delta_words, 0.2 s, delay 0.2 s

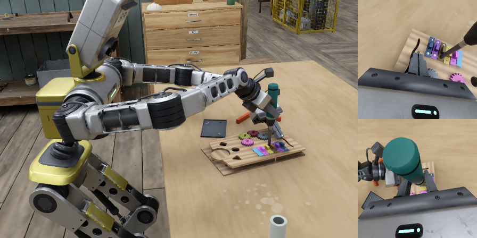R 287 529 1123, 64 70 32, 45 0 -89, 33. L 334 647 1175, 39 64 -66, -86 1 -51, 2. Base. Camera 691, -2 43 90, 100 4 0

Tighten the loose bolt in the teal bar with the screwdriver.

R up 2 near 1 ccw 2 close 32 L left 1 down 3 away 1 tipaway 0 close 2 B500500500
